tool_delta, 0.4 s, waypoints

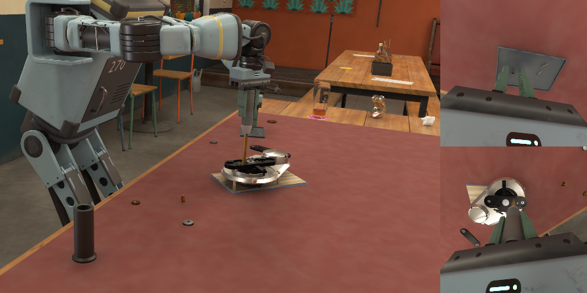R 94 310 1378, 0 100 0, -75 0 -66, 31. L 170 498 2022, 0 100 0, -11 0 -99, 22. Base. Camera 532, 2 29 96, 100 -6 0

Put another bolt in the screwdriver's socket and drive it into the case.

R500500506500500500469 L501500500 B500500500
